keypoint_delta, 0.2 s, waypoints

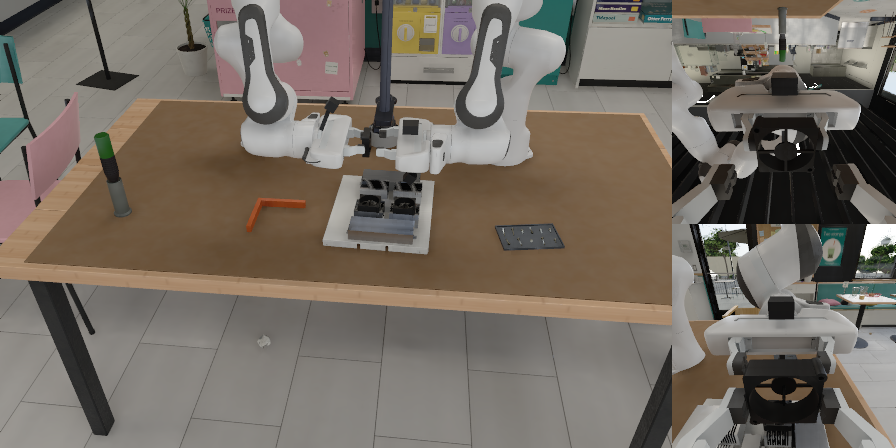R 39 690 1280, 99 -1 -15, -15 1 -99, 52. L 89 690 1275, -99 1 13, -13 0 -99, 75. Camera 939, -2 59 81, 100 3 0

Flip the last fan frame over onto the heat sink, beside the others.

R494500502499500492501500507 L537501485500500501501500501
